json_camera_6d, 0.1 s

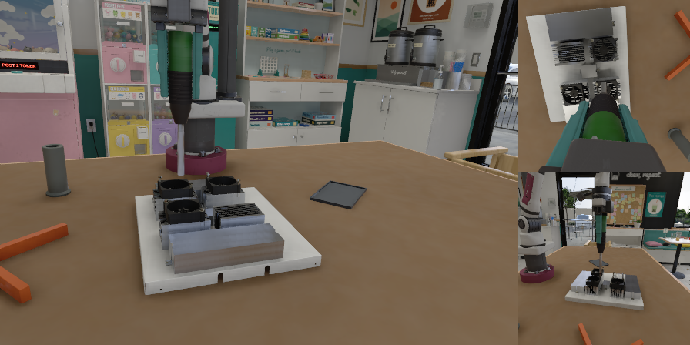R -125 -132 571, -6 95 30, -98 -1 -17, 37. Camera 298, 5 -95 -30
{"arm": {"position": [-0.125, -0.132, 0.571], "rotation": [0.163, 0.301, -0.939, -0.985, -0.007, -0.173], "gripper": 0.037}}

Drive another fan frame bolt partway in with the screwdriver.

{"arm": {"position": [-0.124, -0.136, 0.578], "rotation": [0.231, 0.308, -0.923, -0.971, 0.018, -0.237], "gripper": 0.027}}
